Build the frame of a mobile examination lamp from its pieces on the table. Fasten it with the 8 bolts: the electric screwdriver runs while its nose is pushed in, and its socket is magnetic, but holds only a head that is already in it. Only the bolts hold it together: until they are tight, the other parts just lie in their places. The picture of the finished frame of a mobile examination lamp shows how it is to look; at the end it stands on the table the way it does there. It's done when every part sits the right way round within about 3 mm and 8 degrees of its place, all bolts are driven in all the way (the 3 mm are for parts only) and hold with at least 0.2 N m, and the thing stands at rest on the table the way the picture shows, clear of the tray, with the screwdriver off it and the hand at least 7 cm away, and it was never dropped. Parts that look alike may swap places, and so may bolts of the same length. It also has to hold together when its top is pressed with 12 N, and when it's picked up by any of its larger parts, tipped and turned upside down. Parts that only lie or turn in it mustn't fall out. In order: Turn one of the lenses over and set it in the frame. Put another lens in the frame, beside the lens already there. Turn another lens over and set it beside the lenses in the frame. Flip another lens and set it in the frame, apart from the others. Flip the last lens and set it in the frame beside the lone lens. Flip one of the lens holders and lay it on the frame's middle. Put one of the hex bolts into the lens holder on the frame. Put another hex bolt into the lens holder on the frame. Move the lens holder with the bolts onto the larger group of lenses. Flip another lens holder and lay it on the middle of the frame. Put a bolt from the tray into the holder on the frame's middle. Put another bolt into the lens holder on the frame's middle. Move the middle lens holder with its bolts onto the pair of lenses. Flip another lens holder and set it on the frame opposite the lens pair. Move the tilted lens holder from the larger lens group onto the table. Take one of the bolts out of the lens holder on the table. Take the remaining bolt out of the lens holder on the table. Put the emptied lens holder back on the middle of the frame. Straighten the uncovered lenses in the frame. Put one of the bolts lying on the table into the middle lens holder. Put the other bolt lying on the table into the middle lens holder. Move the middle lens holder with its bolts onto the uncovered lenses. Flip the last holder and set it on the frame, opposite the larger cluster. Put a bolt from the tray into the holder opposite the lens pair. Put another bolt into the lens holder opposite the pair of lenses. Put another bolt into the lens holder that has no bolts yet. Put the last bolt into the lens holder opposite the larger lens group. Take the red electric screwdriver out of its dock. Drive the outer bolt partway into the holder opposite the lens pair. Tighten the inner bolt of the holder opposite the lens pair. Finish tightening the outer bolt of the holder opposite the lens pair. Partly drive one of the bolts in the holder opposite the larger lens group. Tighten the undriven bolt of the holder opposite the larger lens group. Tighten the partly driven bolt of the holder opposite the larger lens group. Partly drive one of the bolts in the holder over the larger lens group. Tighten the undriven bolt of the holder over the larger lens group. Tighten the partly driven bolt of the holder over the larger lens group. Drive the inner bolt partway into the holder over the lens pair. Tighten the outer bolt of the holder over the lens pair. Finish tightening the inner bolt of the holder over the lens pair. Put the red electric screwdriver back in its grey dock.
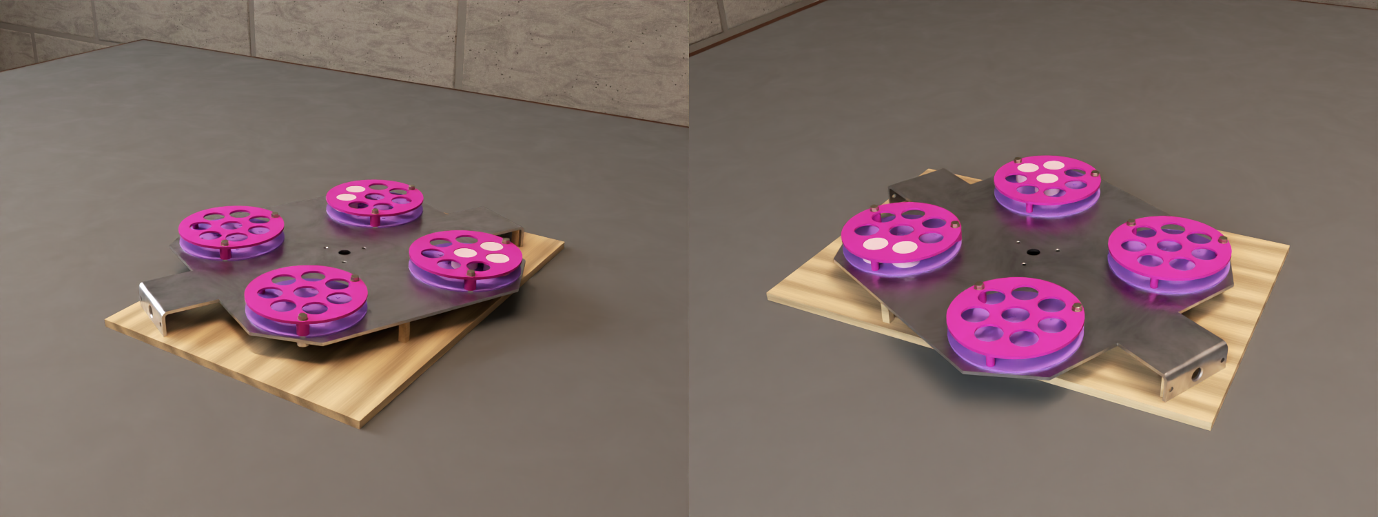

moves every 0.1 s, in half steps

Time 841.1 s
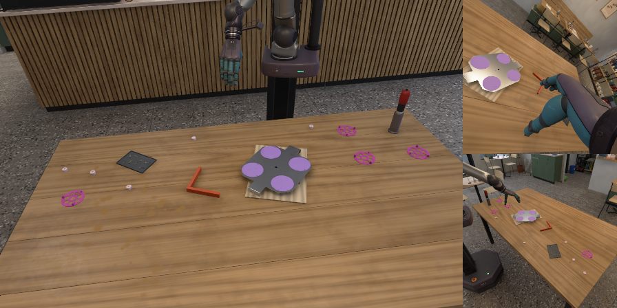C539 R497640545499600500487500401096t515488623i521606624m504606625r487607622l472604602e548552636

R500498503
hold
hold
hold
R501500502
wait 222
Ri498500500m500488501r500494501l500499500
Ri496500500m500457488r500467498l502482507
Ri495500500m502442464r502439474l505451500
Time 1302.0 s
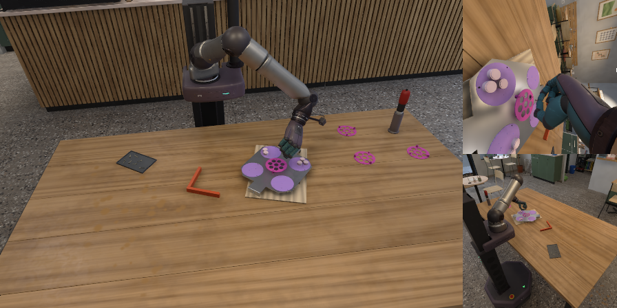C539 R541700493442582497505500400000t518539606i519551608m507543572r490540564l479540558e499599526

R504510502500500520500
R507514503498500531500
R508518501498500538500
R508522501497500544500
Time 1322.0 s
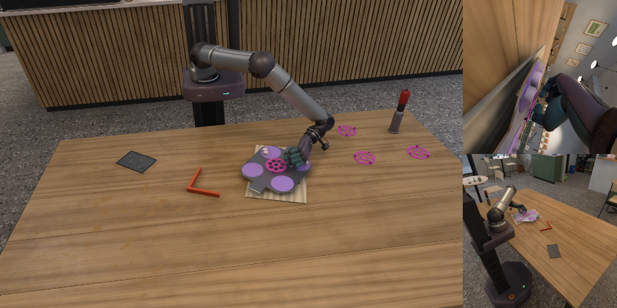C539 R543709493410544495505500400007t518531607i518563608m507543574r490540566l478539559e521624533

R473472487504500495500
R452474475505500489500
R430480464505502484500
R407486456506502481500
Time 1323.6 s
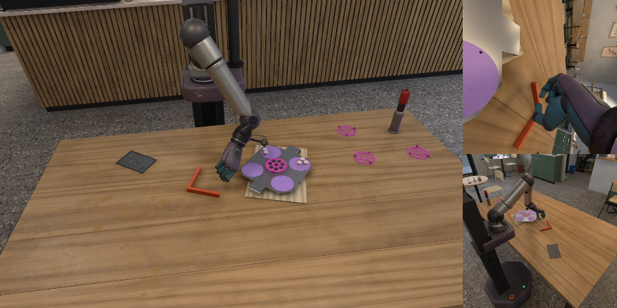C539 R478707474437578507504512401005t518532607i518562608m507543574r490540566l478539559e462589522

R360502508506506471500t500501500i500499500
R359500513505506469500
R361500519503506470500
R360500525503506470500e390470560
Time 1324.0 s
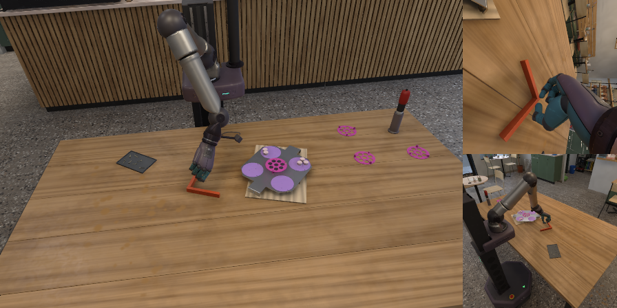C539 R456707475451586511503514401004t518533607i518561608m507543574r490540566l479539559e443582529

R361500529502508469500
R363500535503510466500
R364502544503510466500
R366502550500510466500e400486580
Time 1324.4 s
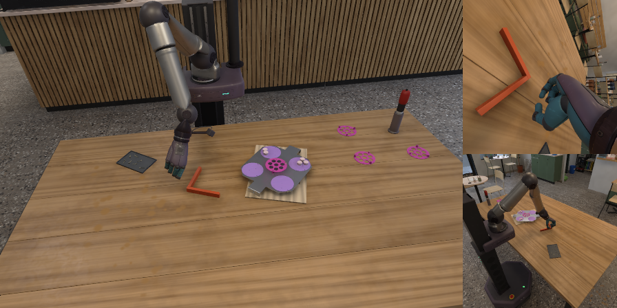C539 R435708480467593514501515401004t518533607i518561608m507543574r490540566l479539559e427578540

R368502556498510467500
R370502562497512465500
R373502567496512464500
R376502575493514463500
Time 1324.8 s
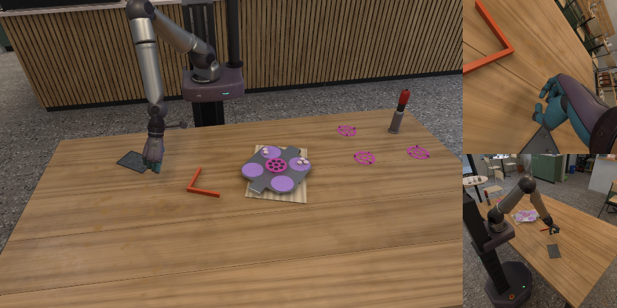C539 R416709489486598514498514401004t518533607i518561608m507543574r490540566l478539559e412577553

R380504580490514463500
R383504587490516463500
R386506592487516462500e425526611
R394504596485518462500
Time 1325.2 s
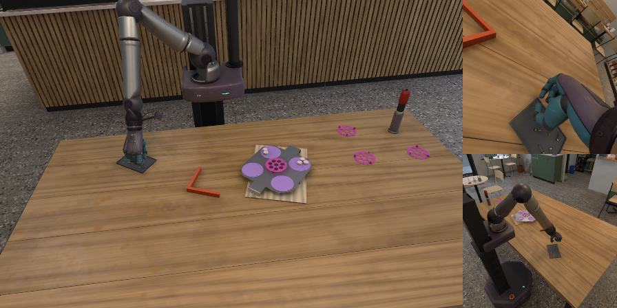C539 R398710502507599509493510401004t518533607i518561608m507543574r490540566l478539559e398581571

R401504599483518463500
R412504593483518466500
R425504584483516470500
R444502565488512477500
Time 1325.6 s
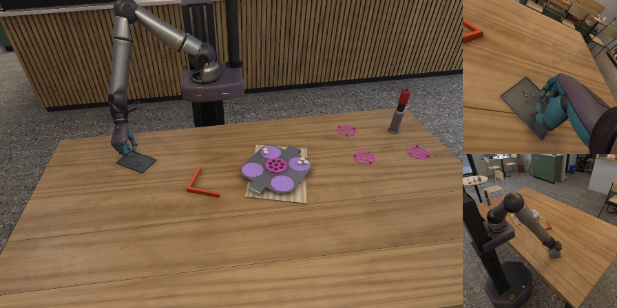C539 R384711517526597499484503401004t518533607i518561608m507543574r490540566l478539559e390586586

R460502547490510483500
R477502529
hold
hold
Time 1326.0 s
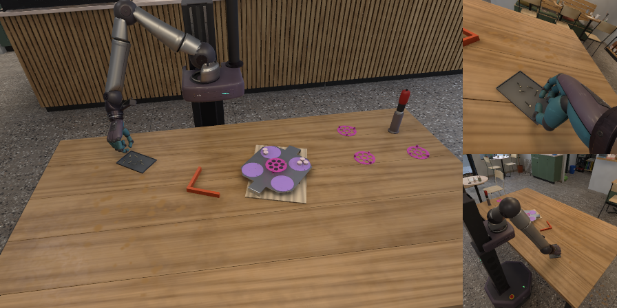C539 R379711523533594493480500402004t518533607i518561608m507543574r490540566l478539559e388588592

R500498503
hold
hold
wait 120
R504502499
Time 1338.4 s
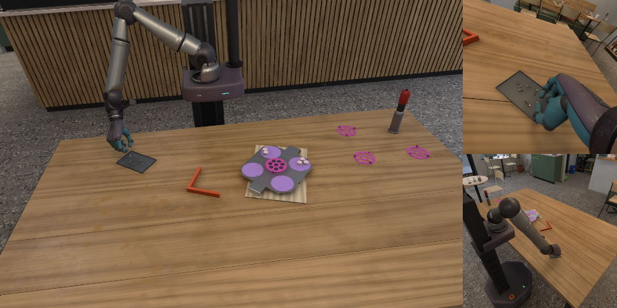C539 R379711523533594493480500402004t518533607i518561608m507543574r490540566l478539559e388588592

R509506499
R516516498
R525528497
R529536496
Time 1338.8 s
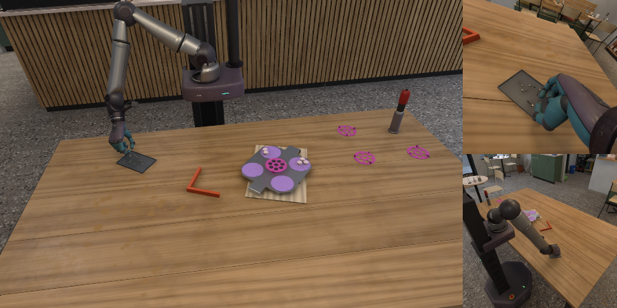C539 R380713522533594493480500402004t518533607i518561608m507543574r490540566l478539559e387590593

R528540497
R520538498500500500500
R513532498
R509524499
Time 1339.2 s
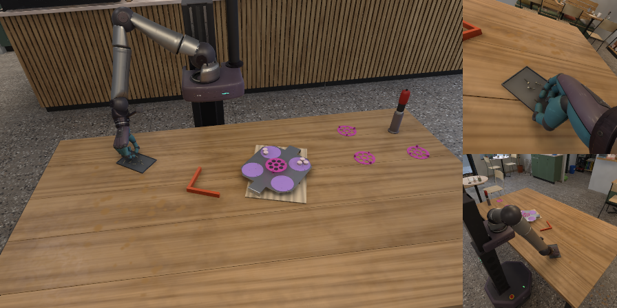C539 R384720522533594493480500402004t518533607i518561608m507543574r490540566l479539559e384595594

R503516500
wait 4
Rt499499500
hold
hold
hold
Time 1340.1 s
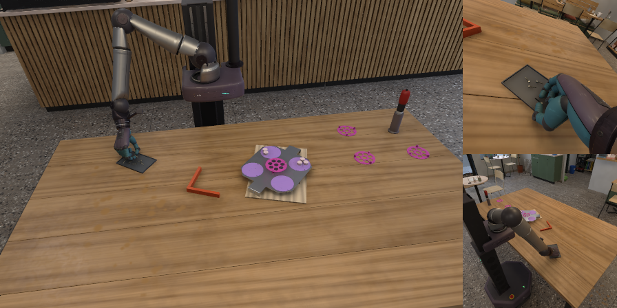C539 R384721522533594493480500402004t518534606i518561608m507543574r490540566l478539559e383597594

Rt498499501
hold
Rt498499502
Rt499501502i500497500
Rt499504501i500495500
Rt500504500i501495500
Ri501495500
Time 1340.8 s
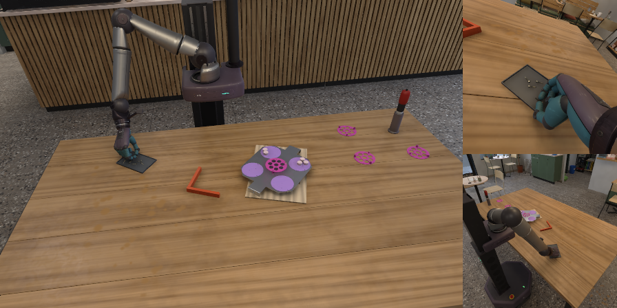C539 R384721522533594493480500402000t518537606i519556608m507543574r490540566l479539559e383597594

Ri501495500
R503500500t499501500
Rt499502500i500497499
Rt500503500
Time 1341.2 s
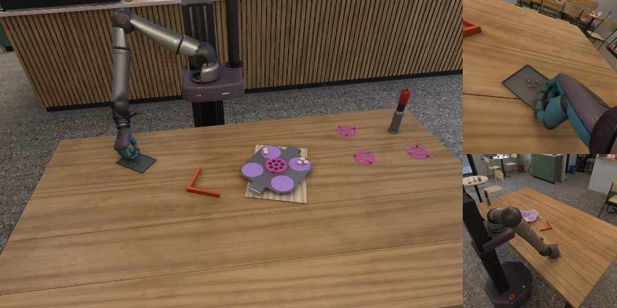C539 R384721522533594493480500402000t517539606i519552608m507543574r490540566l479539559e383597594

Rt500499500
Rt500501499i500498499m500500499r500500499
Rm500500498r500500497l500500498
Rm500500497
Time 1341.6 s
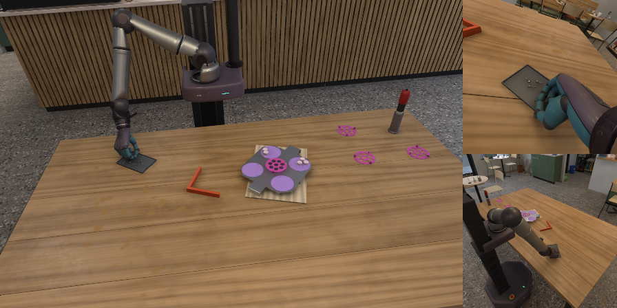C539 R384721522533594493480500402000t518538606i519552608m507543572r490540564l478540558e383597594

Rr500500497l501500498
Rm500500498
Rl500500499
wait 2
Rm499500499
hold
R500496500
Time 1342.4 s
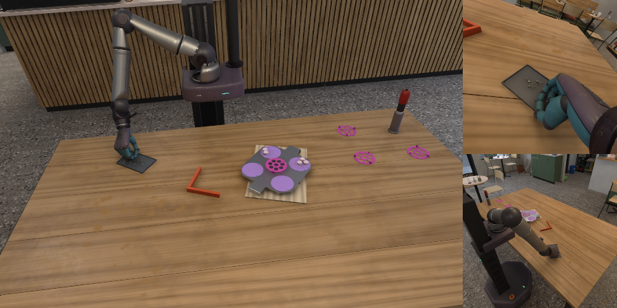C539 R384721522533594493480500402000t518538606i519552608m506544569r490540562l478539556e382597594

R500492500
R500488500e509486491
R503486500
R503488500
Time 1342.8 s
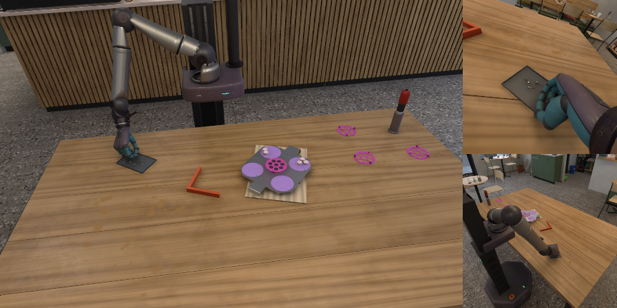C539 R384720522533594493480500402000t517538606i519551608m506544569r490540562l478539556e383596594

R503490500
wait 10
R501498502
hold
hold
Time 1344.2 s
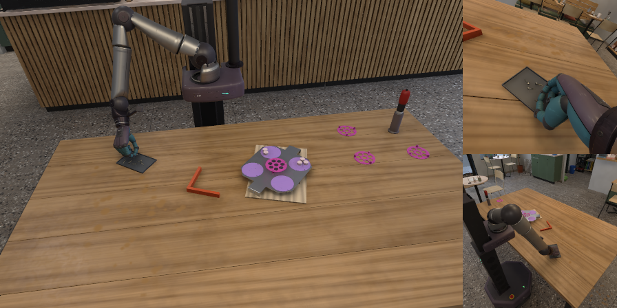C539 R384719522533594493480500402000t517538606i519551608m506544569r490540562l478539556e384595593

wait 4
R502498499
R502494499
R505488496501498502500m500500501
R510480490502496503500r500500501l501500501
R519476479507490507500m500500502
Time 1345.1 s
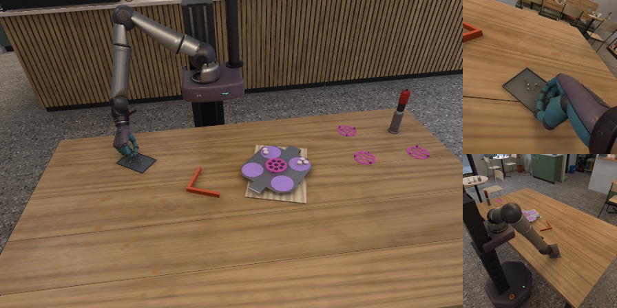C539 R384718521533594494481500402000t517538606i519551608m506544570r490540562l478539556e385593592

R529474464511486512500
R542474449516478515500
R553478437520474520500t500501500r500500501
R563484427522470524500m500500501
